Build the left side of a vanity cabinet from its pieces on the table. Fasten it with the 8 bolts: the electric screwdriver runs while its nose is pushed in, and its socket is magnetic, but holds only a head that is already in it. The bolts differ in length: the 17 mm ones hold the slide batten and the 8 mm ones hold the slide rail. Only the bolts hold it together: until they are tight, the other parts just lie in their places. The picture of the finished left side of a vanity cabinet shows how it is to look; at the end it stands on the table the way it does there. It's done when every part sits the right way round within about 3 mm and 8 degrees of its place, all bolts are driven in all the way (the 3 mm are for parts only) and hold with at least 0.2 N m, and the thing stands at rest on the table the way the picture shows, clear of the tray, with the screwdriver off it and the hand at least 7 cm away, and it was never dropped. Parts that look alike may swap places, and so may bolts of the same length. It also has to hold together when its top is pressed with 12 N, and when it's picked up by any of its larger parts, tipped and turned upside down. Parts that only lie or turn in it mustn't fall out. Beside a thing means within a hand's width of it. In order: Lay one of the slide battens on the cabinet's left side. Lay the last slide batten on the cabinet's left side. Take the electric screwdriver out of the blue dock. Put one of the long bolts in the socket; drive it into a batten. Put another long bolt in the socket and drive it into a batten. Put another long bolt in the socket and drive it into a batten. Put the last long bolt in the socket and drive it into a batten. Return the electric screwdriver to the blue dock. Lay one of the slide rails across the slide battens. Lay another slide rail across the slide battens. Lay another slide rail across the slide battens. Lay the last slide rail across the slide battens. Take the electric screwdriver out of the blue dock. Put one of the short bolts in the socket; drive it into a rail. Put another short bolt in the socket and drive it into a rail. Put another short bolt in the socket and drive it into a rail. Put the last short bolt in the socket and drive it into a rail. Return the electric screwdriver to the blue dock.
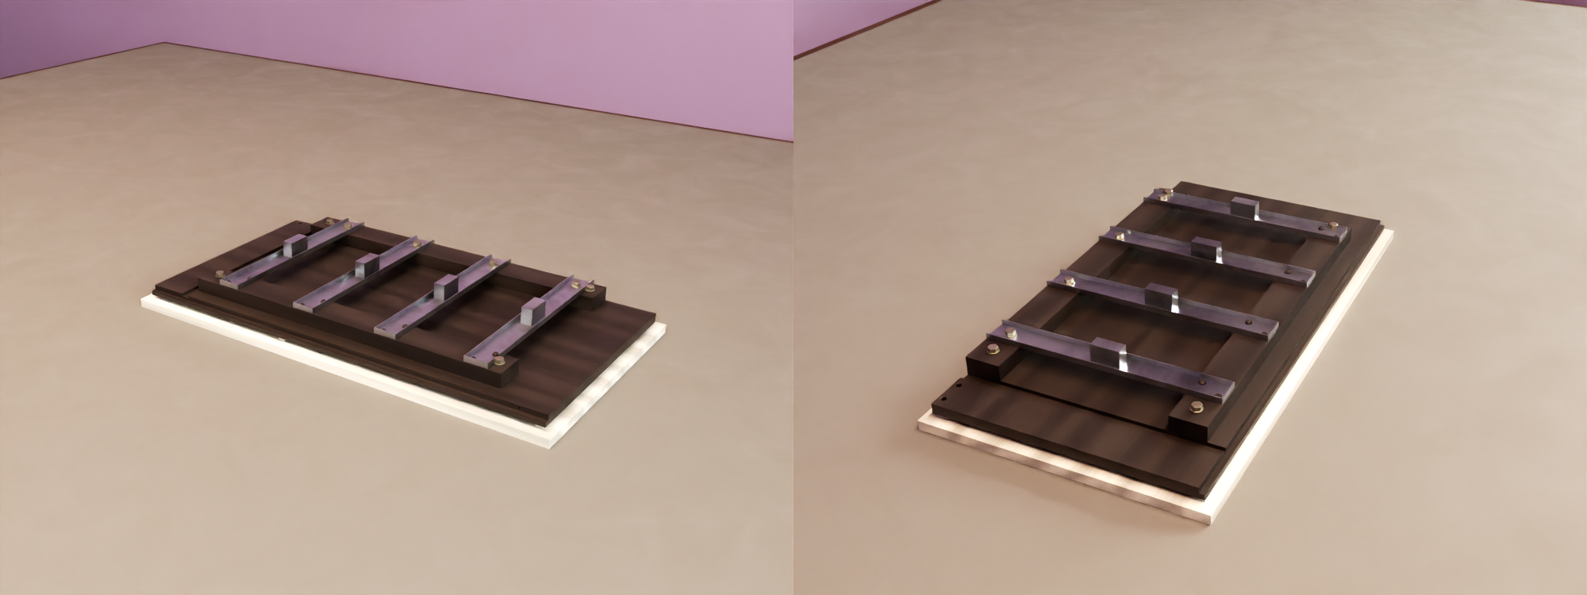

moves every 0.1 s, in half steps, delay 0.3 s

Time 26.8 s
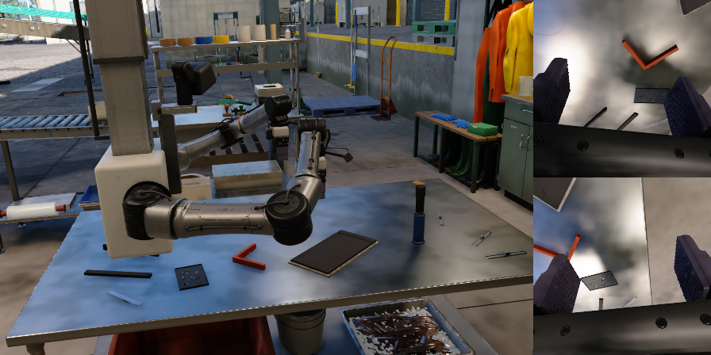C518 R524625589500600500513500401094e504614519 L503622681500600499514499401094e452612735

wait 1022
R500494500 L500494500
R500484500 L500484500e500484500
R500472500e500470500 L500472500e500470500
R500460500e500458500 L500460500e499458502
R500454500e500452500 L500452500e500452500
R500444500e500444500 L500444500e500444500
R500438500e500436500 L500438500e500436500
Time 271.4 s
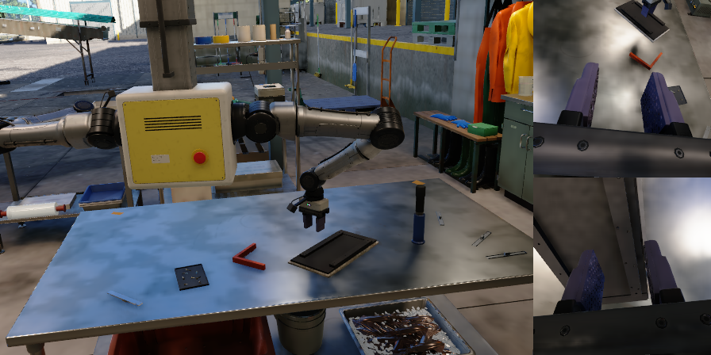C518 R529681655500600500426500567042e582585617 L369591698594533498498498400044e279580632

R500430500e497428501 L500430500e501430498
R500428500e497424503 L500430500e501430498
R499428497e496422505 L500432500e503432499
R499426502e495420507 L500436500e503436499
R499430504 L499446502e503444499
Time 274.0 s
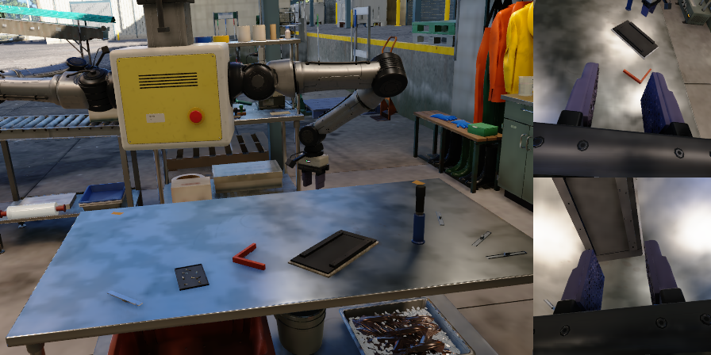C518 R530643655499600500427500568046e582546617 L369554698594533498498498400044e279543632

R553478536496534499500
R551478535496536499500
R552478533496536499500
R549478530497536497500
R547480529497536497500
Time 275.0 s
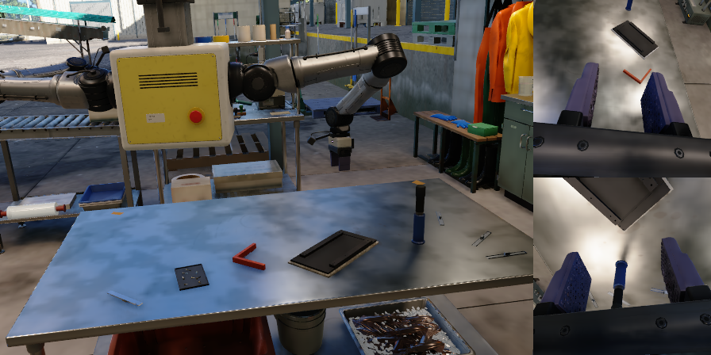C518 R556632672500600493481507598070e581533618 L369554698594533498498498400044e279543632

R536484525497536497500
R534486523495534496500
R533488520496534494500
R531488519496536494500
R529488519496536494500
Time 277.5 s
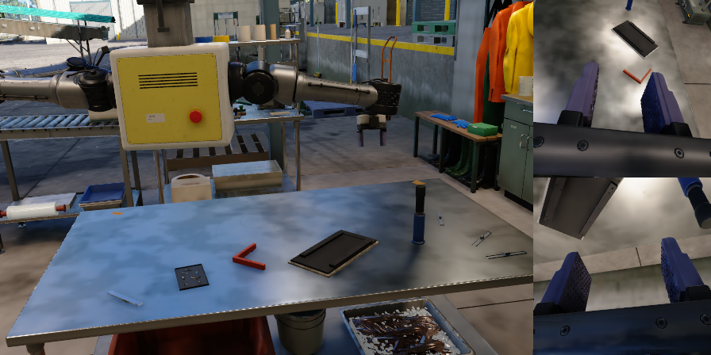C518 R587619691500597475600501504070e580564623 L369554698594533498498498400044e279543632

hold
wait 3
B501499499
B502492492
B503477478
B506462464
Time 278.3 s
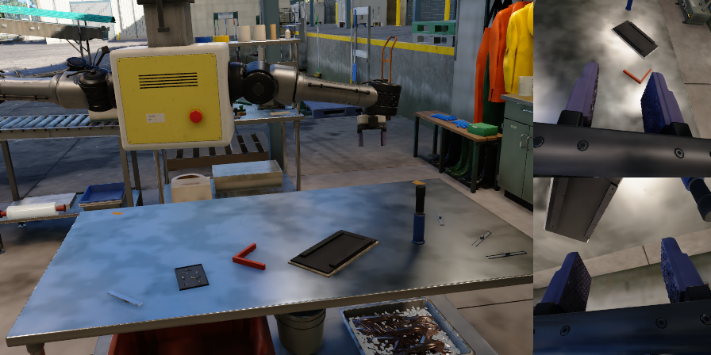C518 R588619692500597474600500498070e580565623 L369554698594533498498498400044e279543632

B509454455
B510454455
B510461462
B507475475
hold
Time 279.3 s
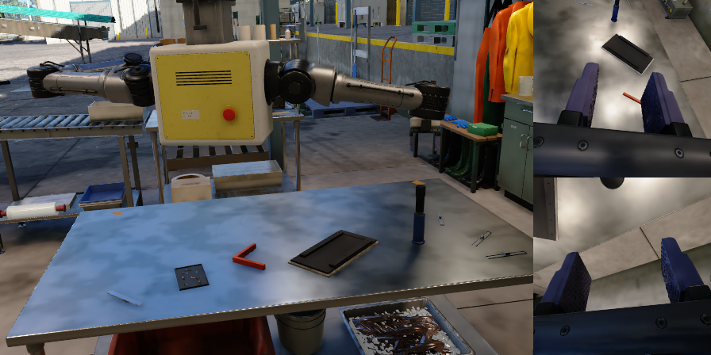C518 R627620666495597475598500480070e607565600 L413554710592533481481498402044e312543662

hold
hold
hold
hold
hold
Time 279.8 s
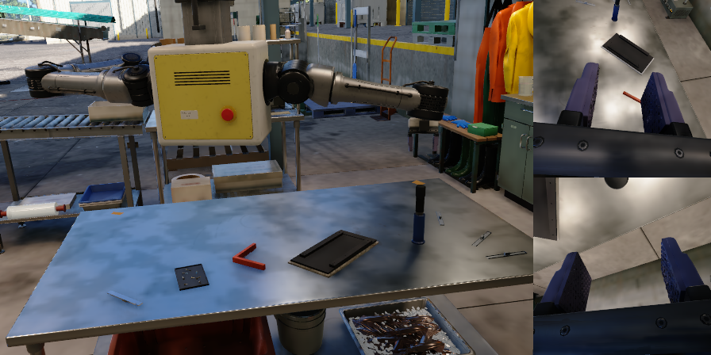C518 R626619666495597475598500481070e607565600 L412554710592533481481498402044e312543661

hold
R500504500
R500518500
R500538500
R499564502
R499586502
R499596502
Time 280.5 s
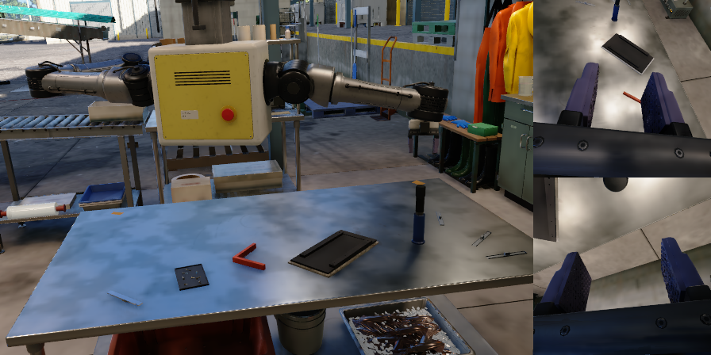C518 R626622666495597475598500481070e607566600 L412554710592533481481498402044e312543661

R499590502
R499568502
R499544502
R500520500
hold
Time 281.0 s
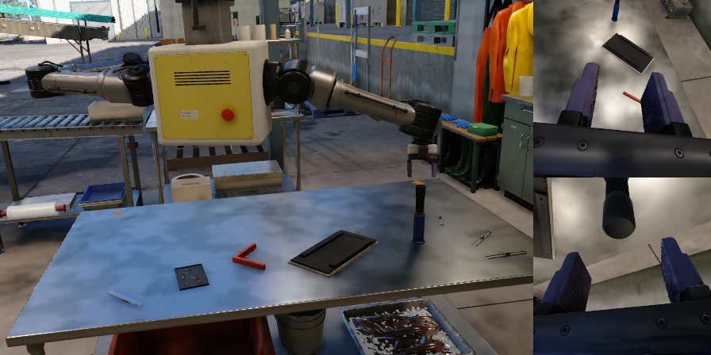C518 R626645667495597474598500480070e603579603 L412554710592533481481498402044e312543661

hold
hold
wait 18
R500504500
R502510501
R500520500
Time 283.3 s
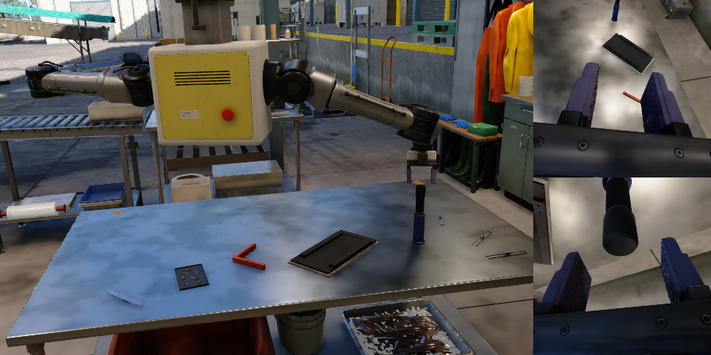C518 R626649667495597475598500481070e602582604 L412554710592533481481498402044e312543661

R500528500
R500534500
R499534502
R500532500
R500528500
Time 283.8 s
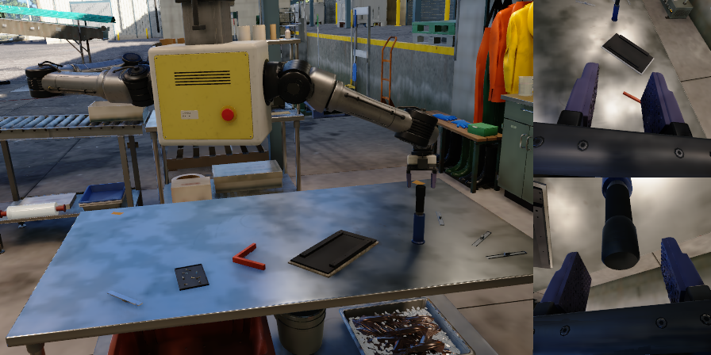C518 R626654667495597475598500481070e601584605 L412554710592533481481498402044e312543661

R500526500
R500522500
R500518500
R500514500
hold
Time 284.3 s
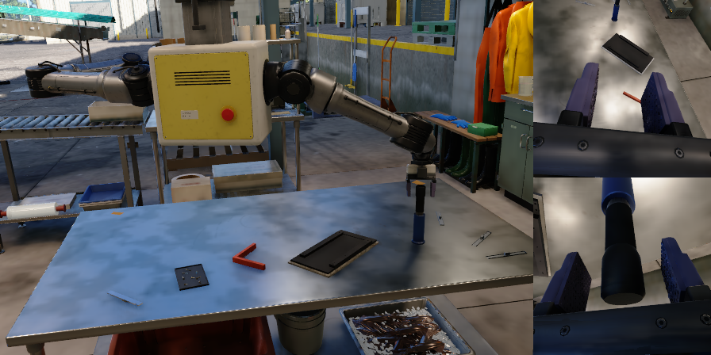C518 R626662667495597475598500481070e599589608 L412554710592533481481498402044e312543661

hold
R500500500500500500460
R500500500500500500460
R500500500500500500460
hold
R500500500500500500460
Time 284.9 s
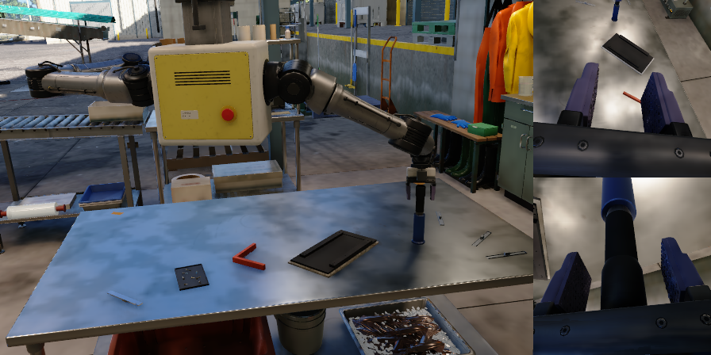C518 R626664667495597475598500481070e598591608 L412554710592533481481498402044e312543661

R500500500500500500460
R500500500500500500460
R500500500500500500463
hold
hold
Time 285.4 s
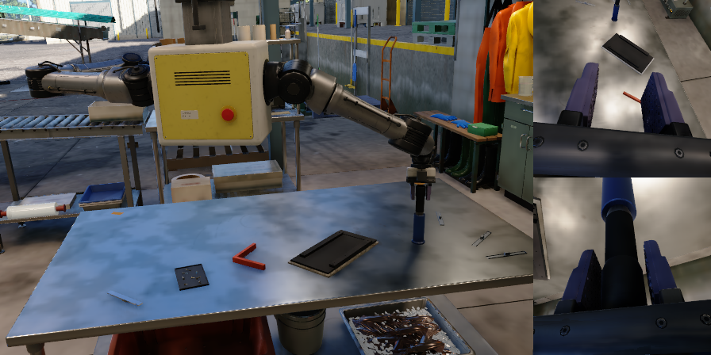C518 R626664667495597475598500481037e598591608 L412554710592533481481498402044e312543661

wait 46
R500498500 L499508497501500503465
R500494500 L499520491503502503500
R500484500 L498542482506504508500
R500470500 L499566474510506514500
R502456501 L499582468513508517500
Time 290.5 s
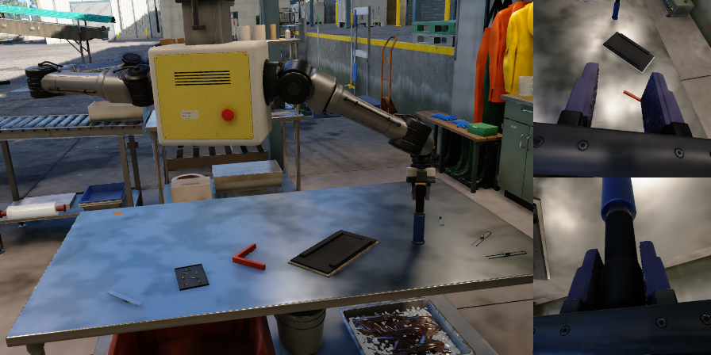C518 R626664667496597475598499481035e598591608 L412555710592534481481498402044e312543661

R501446503 L496590463515510518500
R501438503 L495594460515510518500
R500432500 L495594460512510519500
R501426498 L495594460512510519500
R502422501 L496592463512512519500
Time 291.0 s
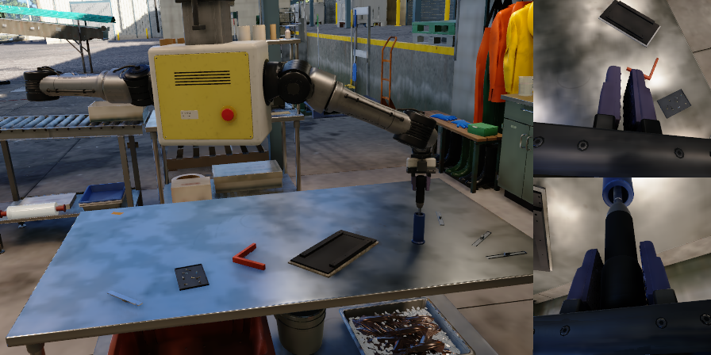C518 R626654667496597475598499481035e600586606 L411575701585548479473506404008e311546658

R502424501 L495592465512512519500
R501430503 L495592465512512519500
R500444500 L494594462512512519500
R500460500 L494594462512512521500
R500478500 L494592462512514521500
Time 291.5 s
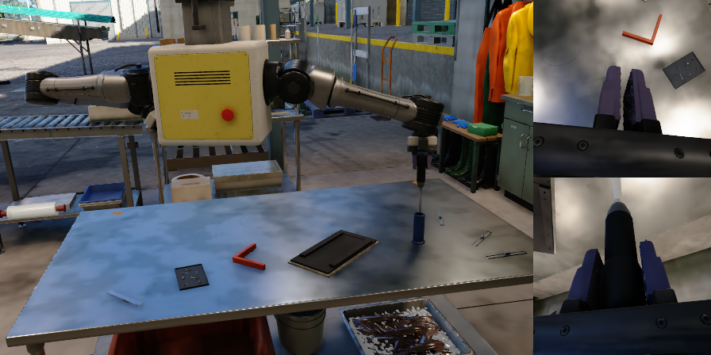C518 R626634667496597475598499481035e604575602 L410601691573565478462511408008e311549658

L492592463512514519500
L492592463510514519500e518528534
R502498501 L494592464510514520500
R502498501 L496592463510514520500e523544538
L496590463510514519500
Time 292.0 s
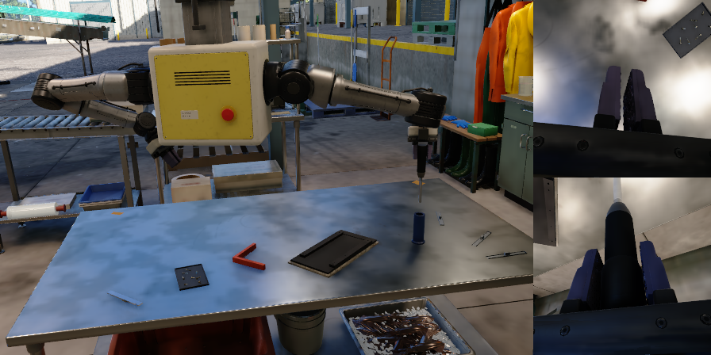C518 R626627667495597475598500481035e606570601 L408627680557579478449513415008e314552666

L492592461509514518500
L492590463508514520500
L492588463508516520500
L494590464508516520500
L494590464506516519500
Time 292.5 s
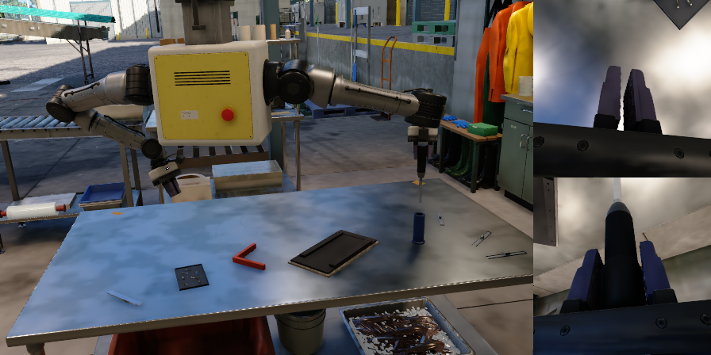C518 R626627667495597475598500481035e606570601 L407653670539590478436509424008e321564676

L495586466507516517500
L495570471505512515500
L497548480504508512500
L498528489
L499512497501502503500
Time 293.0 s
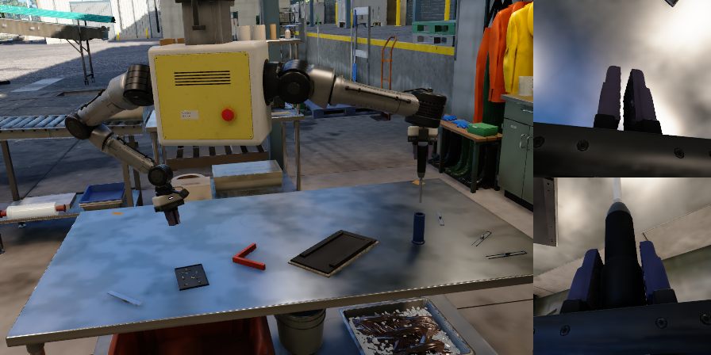C518 R626627667495597475598500481035e606570601 L405677660519596479424501435008e331582683

hold
hold
hold
hold
hold
hold
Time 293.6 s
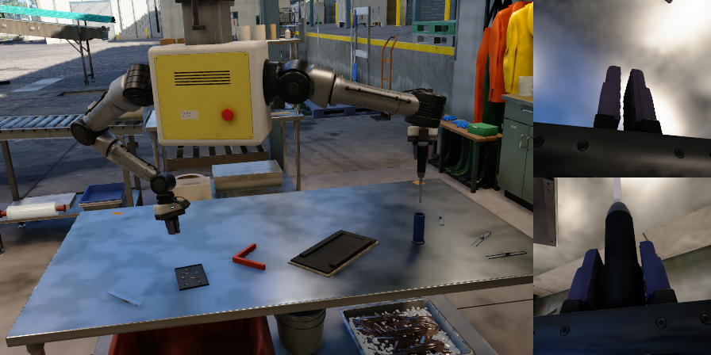C518 R626627667495597475598500481035e606570601 L405682658514597480422499437008e335588683

B501498505
B503493516
B505487531
B506480545
B507474556
B508470564
B507467569
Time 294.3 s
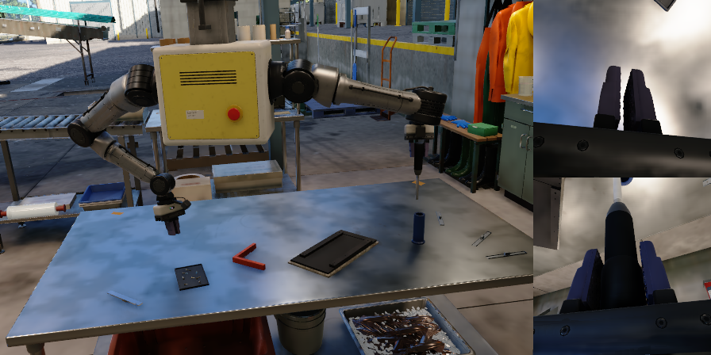C518 R626627679497597475599500487035e609570609 L405682655516597481426499432008e335588678

B505466572
B503466572
B501468568
B499471561
B498476551
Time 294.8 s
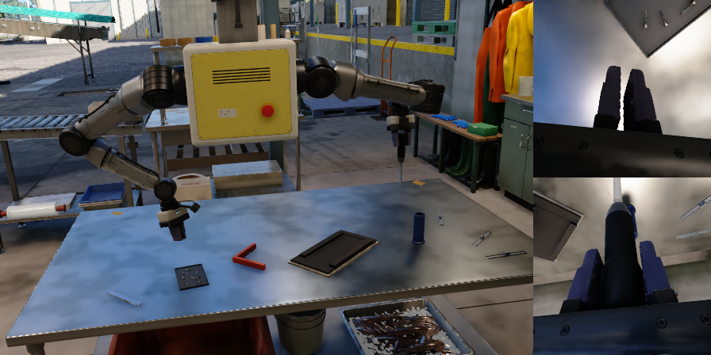C518 R620627721504597474599500512035e621570648 L413682642520597486446499416008e338588648

B498482539
B499489525
B500496511
hold
hold
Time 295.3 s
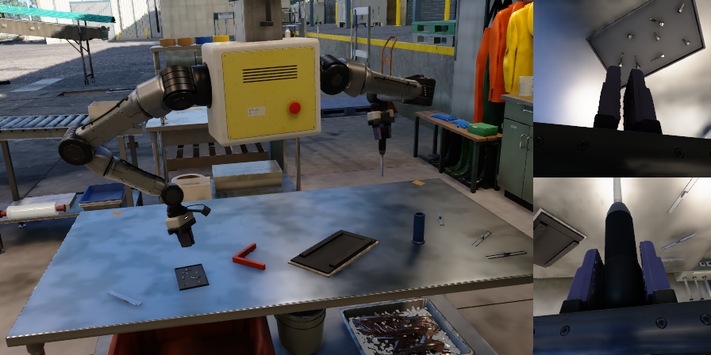C518 R609627748509597476595500532035e624570680 L422682631522597490463499407008e348588620

hold
hold
hold
hold
hold
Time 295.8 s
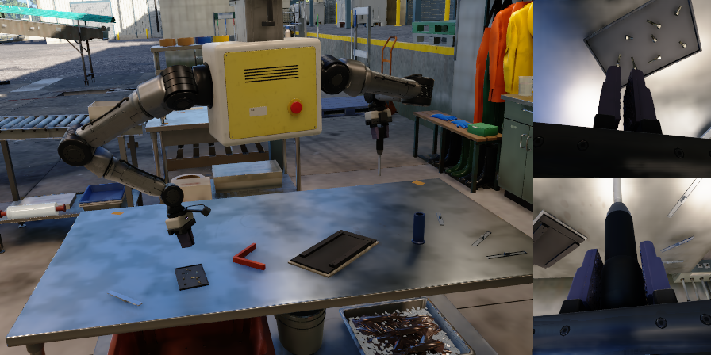C518 R608627750509597476595500532035e624570683 L421682630522597490464499407008e349588617

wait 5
L500504500
L500518500
L502534501
L502556501
L502566501
L502554501
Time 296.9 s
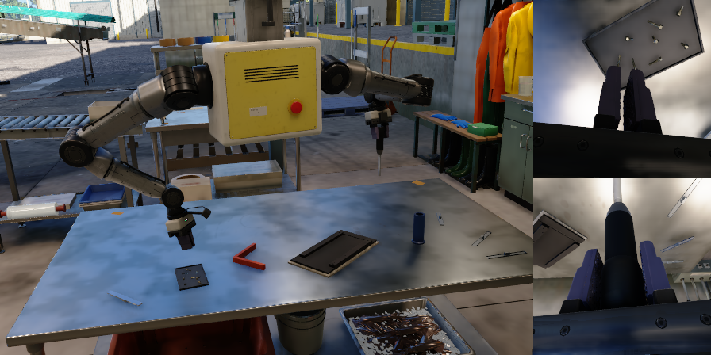C518 R608627750509597476595500533035e624570683 L421685630522597490464499407008e349589618

L500534500
L497516501
hold
hold
hold
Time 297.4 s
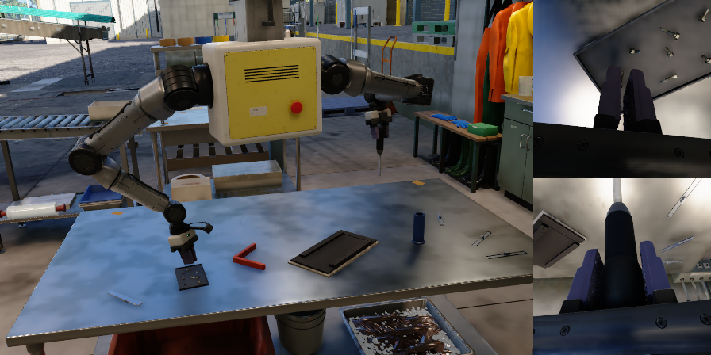C518 R608627750509597476595500533035e624570683 L422698630522597490464499407008e354596620

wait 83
L503504499500502500500
L503510499
L505516498500504500500
L505520498500504500500
L503518499
L502514501
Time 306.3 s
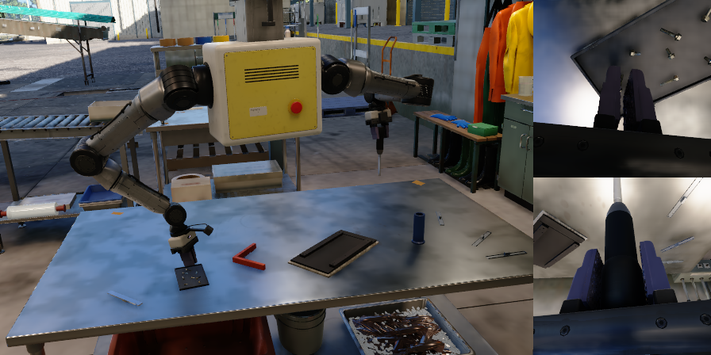C518 R608627750509597476595500533035e624570683 L422699630522597490463499407008e355597621

L500510500
L500510500
L500508500
L500506500
hold
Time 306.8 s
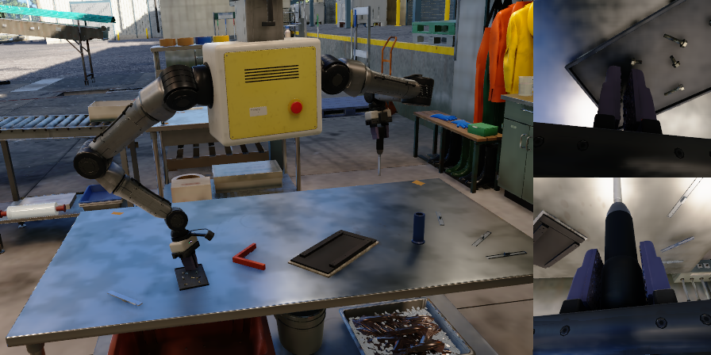C518 R608627750509597476595500533035e624570683 L423704630522597490462499408008e357600622

L500502500500502500503
L500502500500500500503
L502502501500500500503
L502502501500500500497
L502502501500500500497
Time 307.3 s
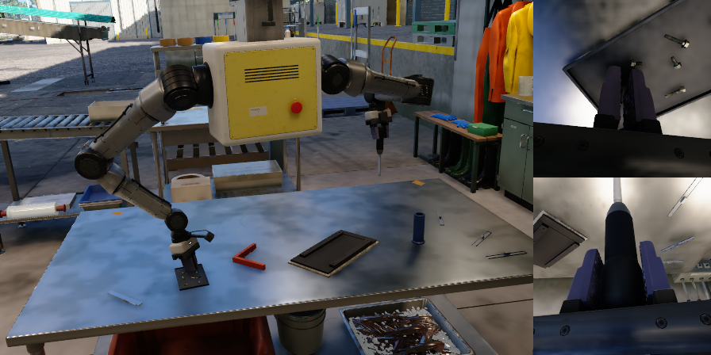C518 R608627750509597476595500533035e624570683 L422704630522597490461499408008e358601622

hold
hold
L500502500498500499497
hold
L500502500500500500500
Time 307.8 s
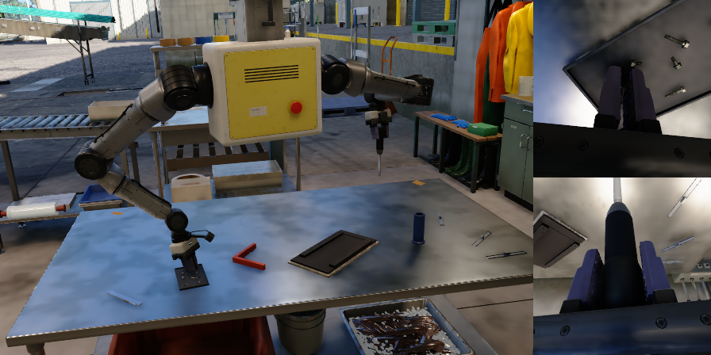C518 R608627750509597476595500533035e624570683 L423704630522597490461499408005e358601622

hold
L501502498500500500497
hold
hold
L501502498500500500506
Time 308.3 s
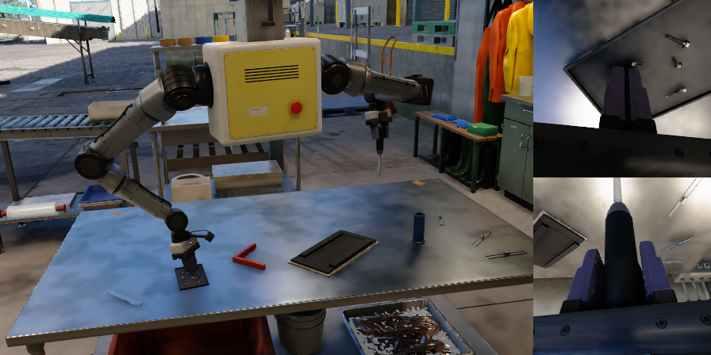C518 R608627750509597476595500533035e624570683 L422704630522597490461499408002e358601622

hold
hold
hold
hold
hold
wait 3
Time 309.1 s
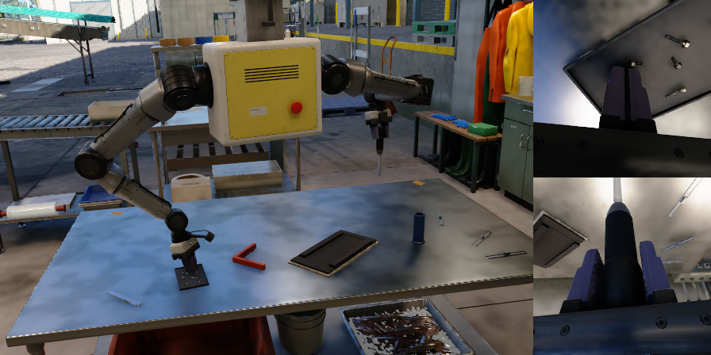C518 R608627750509597476595500533035e624570683 L422704630522597490461499408002e358601622

hold
hold
hold
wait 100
R498498499
R484496497500504500500 L502496501
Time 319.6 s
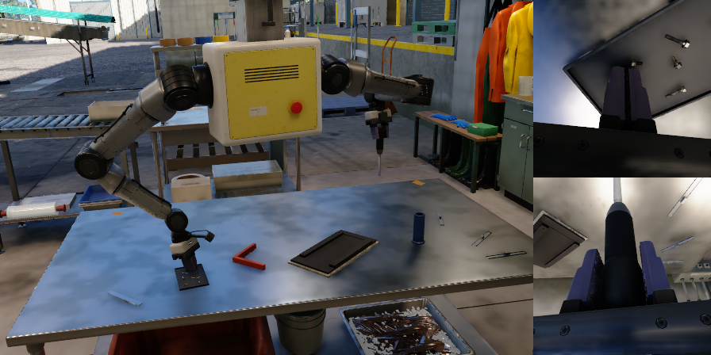C518 R608627750509597476595500533035e624570683 L422704630522597490461499408002e358601622

R467494493502510501500 L502488501
R438492489502516501500 L504478508502502501500
R417490484503522499500 L509472518506504500500
R405488481504526499500 L520468539515508501500
R402488483504526501500 L533468558520512503500
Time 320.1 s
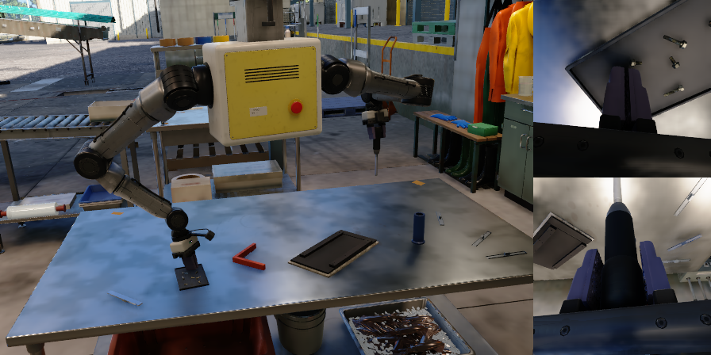C518 R603626748508597476596499528035e624570682 L423703630522597490461499408002e357600622

R402488483502526501500 L543472572526514505500
R402488483502528501500e478528520 L544474579529516508500
R403488481501528503500e478520522 L545474577531518509500
R403488481501526503500 L545474577531518509500
R401488480502526501500e470522530 L543474577530516511500e529514544
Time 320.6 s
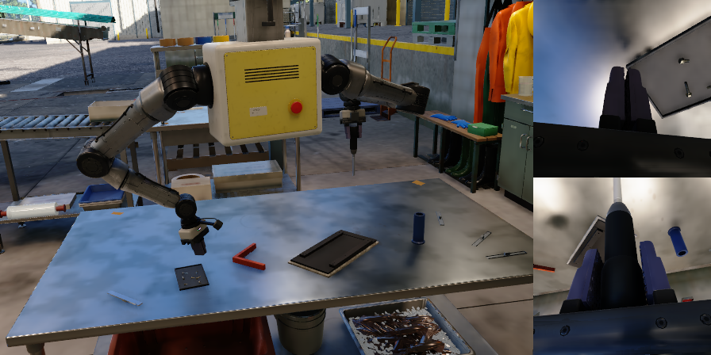C518 R577624743503598478600498504035e621577684 L430695644519598505452513413002e358600625

R401488480502526501500e472510537 L540474573530516512500
R405486481501528503500e468514537 L541474571530516512500
R403486481499528502500e461516539 L539474569529516514500
R401486480499526502500e454518541 L536476568529516514500
R400486482499526502500e451514542 L534476567528516516500
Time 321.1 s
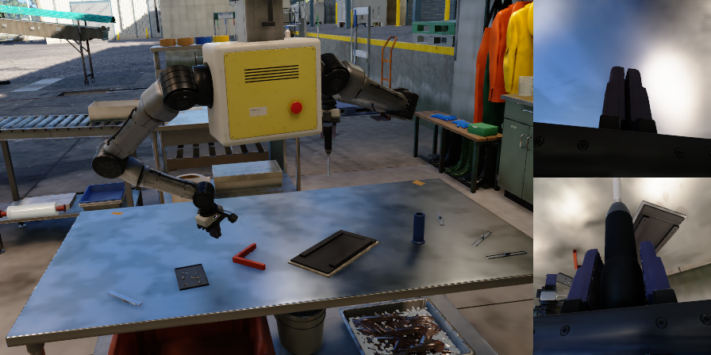C518 R550621738497598480598499478035e613583692 L442688664511595530436530429002e366604636

R401488480499528502500e447516543 L535476563528516518500
R404488479499528502500 L534476561528514518500
R402488478499526502500e439514542 L533476556528514518500
R399488479499526502500 L530476553527514520500
R402486483499526502500 L530478555526512522500
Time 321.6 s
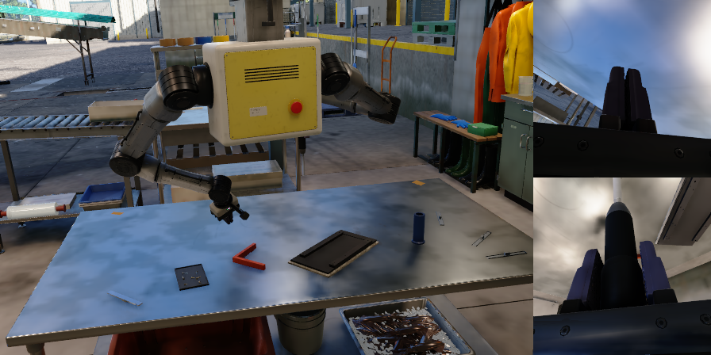C518 R523618732490598482589500454035e600588703 L452681682504585553422535449002e376607647

R401488480499526504500e426512536 L528480554524510521500
R404490479497528503500e427500538 L527480550524510521500
R405488481497528501500 L526478547526510524500
R405486481497526501500 L525480545526510524500
R407488482499524504500 L521480541525508526500
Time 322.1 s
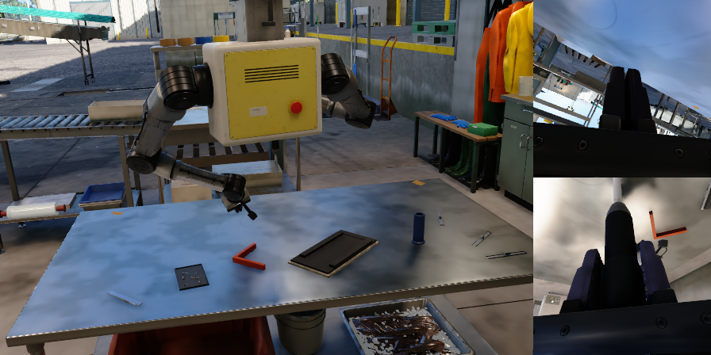C518 R496615726484597484574501433035e581593714 L460675697496570572410529467002e387609657

R424494486499520504500 L521482541525508526500
R446500490499516502500 L522482540523506525500
R472504495 L519484536521504524500
R490504499 L515484535518504521500e536490523
R500502500 L509482535514504515500
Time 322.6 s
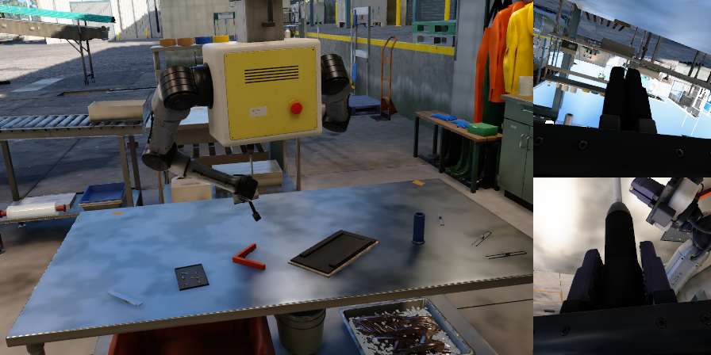C518 R472613722479597486558500418035e559596720 L466670710488549587403513480002e398609665

L503484535507502509500
L499490527
L498492516
L499496508500500500500
hold
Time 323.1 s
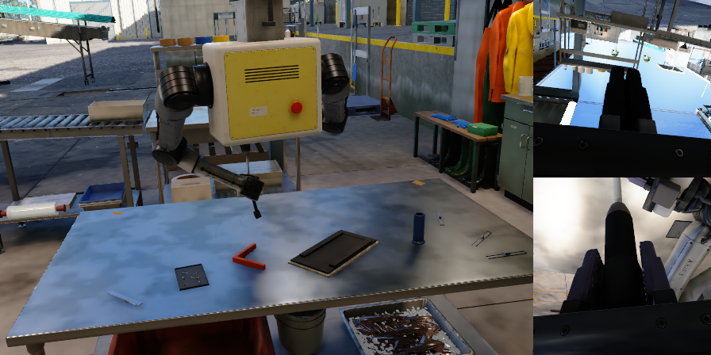C518 R470614721479597486556501417035e556597719 L469666719484535592401500483002e406607671

hold
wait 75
R497500501
R496504501
R494508498
R492512497
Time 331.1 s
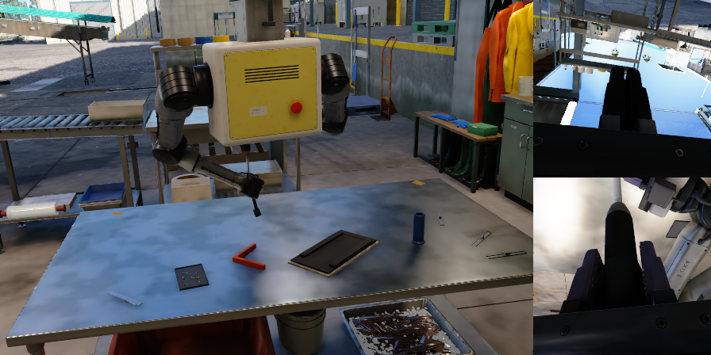C518 R470614721479597486556501417035e556597719 L469665721485535592401500483002e406606671

R492512497
R494512498 L500498500
R496510499
R498506499 L500500500
R500506500
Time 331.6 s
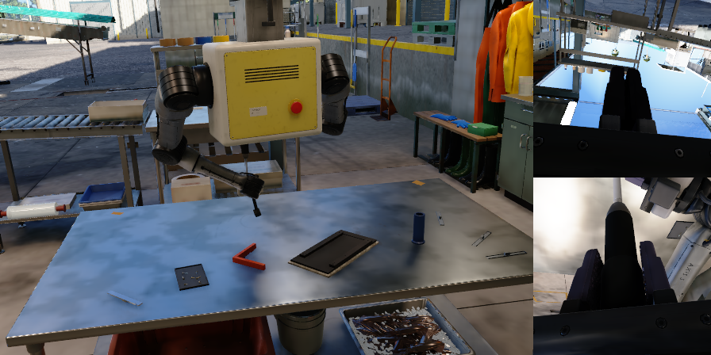C518 R468617721479597486556501417035e555598719 L469665721485535592401500483002e406606671

R500508500
R502508501
R500508500 L500496500502500501500
R500508500 L499496502508500501500
R500510500 L501496503516500503500
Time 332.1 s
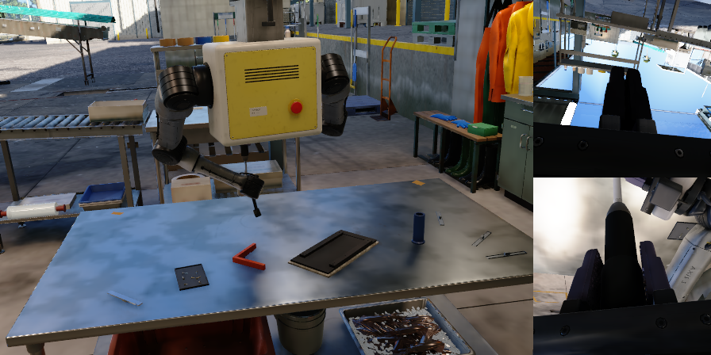C518 R468619720479597486556501417035e554599718 L469665720485536592401500483002e406606671

R502510501 L501496503522500504500
L501496504522500504490
R500502500 L501496504516500503500
R500498500 L501496503508500501500
R500496500 L499496502510500501500
